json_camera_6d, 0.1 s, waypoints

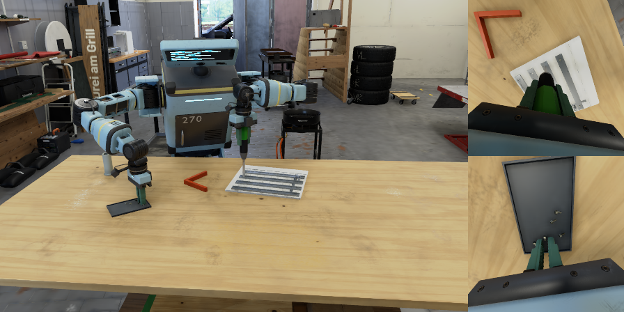R -355 172 1458, 2 94 35, -61 -26 75, 10. L 40 -61 1605, 1 94 35, 83 -21 52, 33. Base. Camera 681, -2 -94 -35
{"right": {"position": [-0.355, 0.172, 1.458], "rotation": [-0.792, 0.231, -0.565, -0.609, -0.264, 0.748], "gripper": 0.010}, "left": {"position": [0.040, -0.061, 1.605], "rotation": [-0.556, -0.286, 0.780, 0.831, -0.207, 0.516], "gripper": 0.033}, "base": [0.000, 0.000, 0.000]}

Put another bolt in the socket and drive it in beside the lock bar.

{"right": {"position": [-0.355, 0.173, 1.459], "rotation": [-0.791, 0.233, -0.566, -0.611, -0.265, 0.746], "gripper": 0.010}, "left": {"position": [0.041, -0.062, 1.605], "rotation": [-0.556, -0.289, 0.779, 0.831, -0.202, 0.518], "gripper": 0.000}, "base": [0.000, 0.000, 0.000]}
